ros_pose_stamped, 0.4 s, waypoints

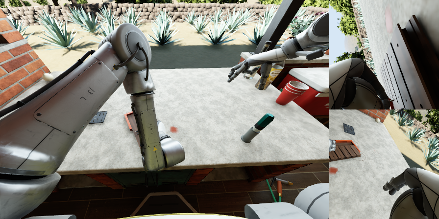R 539 -379 281, 0 0 -100, 64 77 0, 104, tips 9 -10 133, 26 112 135, 7 112 136, -11 43 71. L 463 74 50, 36 81 -46, -91 41 1, 0, tips 19 -44 122, 20 -56 123, 7 -46 75, -11 -44 67. Base. Camera 135 -6 549, 69 -3 -72, -4 -100 0
right_pose: {position: {x: 0.5391, y: -0.3788, z: 0.2808}, orientation: {x: -0.342, y: -0.940, z: 0.000, w: 0.001}}
right_gripper: {position: 0.1037}
right_thumb: {thumb_x: 0.0088, thumb_y: -0.0098, thumb_z: 0.1331}
right_index: {index_x: 0.0258, index_y: 0.1122, index_z: 0.1349}
right_middle: {middle_x: 0.0071, middle_y: 0.1122, middle_z: 0.1357}
right_ring: {ring_x: -0.0111, ring_y: 0.0434, ring_z: 0.0711}
left_pose: {position: {x: 0.4628, y: 0.0744, z: 0.0497}, orientation: {x: -0.461, y: 0.721, z: 0.284, w: 0.433}}
left_gripper: {position: 0.0000}
left_thumb: {thumb_x: 0.0185, thumb_y: -0.0437, thumb_z: 0.1223}
left_index: {index_x: 0.0196, index_y: -0.0557, index_z: 0.1234}
left_middle: {middle_x: 0.0069, middle_y: -0.0464, middle_z: 0.0754}
left_ring: {ring_x: -0.0106, ring_y: -0.0442, ring_z: 0.0671}
base: {forward: 0.0000, left: 0.0000, turn_left: 0.000}

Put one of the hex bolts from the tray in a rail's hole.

right_pose: {position: {x: 0.5391, y: -0.3793, z: 0.2804}, orientation: {x: -0.342, y: -0.940, z: 0.001, w: 0.001}}
right_gripper: {position: 0.1032}
right_thumb: {thumb_x: 0.0092, thumb_y: -0.0098, thumb_z: 0.1337}
right_index: {index_x: 0.0260, index_y: 0.1124, index_z: 0.1346}
right_middle: {middle_x: 0.0071, middle_y: 0.1124, middle_z: 0.1356}
right_ring: {ring_x: -0.0111, ring_y: 0.0440, ring_z: 0.0693}
left_pose: {position: {x: 0.4630, y: 0.0735, z: 0.0472}, orientation: {x: -0.465, y: 0.719, z: 0.282, w: 0.431}}
left_gripper: {position: 0.0012}
left_thumb: {thumb_x: 0.0184, thumb_y: -0.0462, thumb_z: 0.1214}
left_index: {index_x: 0.0197, index_y: -0.0548, index_z: 0.1232}
left_middle: {middle_x: 0.0067, middle_y: -0.0472, middle_z: 0.0745}
left_ring: {ring_x: -0.0106, ring_y: -0.0442, ring_z: 0.0665}
base: {forward: 0.0000, left: 0.0001, turn_left: 0.000}
